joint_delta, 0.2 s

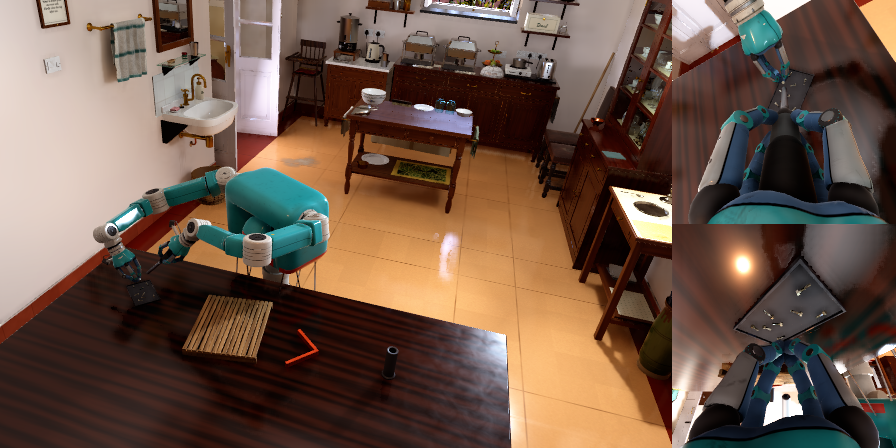R joints 66 44 -54 61 103 -91 -137, 539 -223 828, -24 44 -86, -92 19 36, 0, tips 0 -6 124, 6 0 124, 0 5 124, -5 0 124. L joints 98 32 -81 101 -109 47 -30, 468 -100 961, 33 -58 -74, -69 -69 23, 23, tips 0 19 122, 18 0 123, 0 -17 122, -18 0 122. Torso joints 372. Base. Camera 1261 1415 2069, -66 -57 -49, -69 72 8

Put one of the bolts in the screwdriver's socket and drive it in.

R500501500502500500502500t500514491i481500488m500482488r519500488 L495488497484495495497485t498477486i477508486m490521488r533507475 B500500500
